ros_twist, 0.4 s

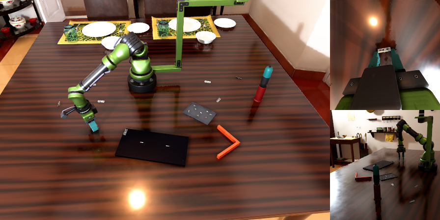R 326 -244 14, -6 10 -99, 87 49 -1, 35. Camera 1111 41 865, -71 6 -70, 9 100 0

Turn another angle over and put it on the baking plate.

twist: {linear: {x: 0.002, y: 0.003, z: 0.035}, angular: {x: 0.00, y: 0.00, z: 0.04}}
gripper: {position: 0.022}
